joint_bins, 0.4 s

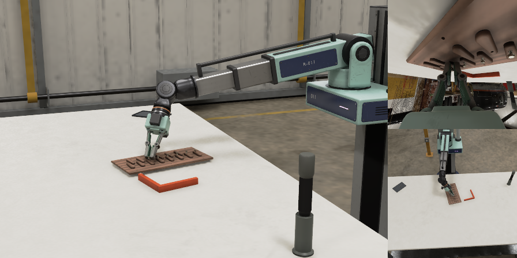R joints 6 80 115 115 39 -62 -78, 817 48 36, 40 51 -76, -84 54 -8, 6. Torso joints 600. Base. Camera 1272 1816 601, -31 -91 -26, -95 33 -1

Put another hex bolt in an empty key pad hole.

128 128 128 128 128 128 128 16 128 128 128 128
